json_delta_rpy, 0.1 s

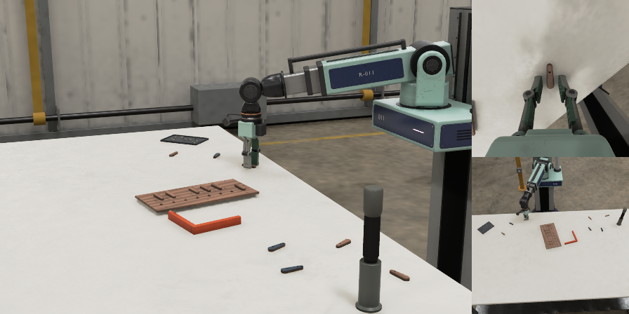R 531 -199 17, 0 0 -100, -80 -60 0, 30. Base. Camera 1272 1816 601, -31 -91 -26, -95 33 -1

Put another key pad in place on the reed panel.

{"arm": {"grip": 0.00}}
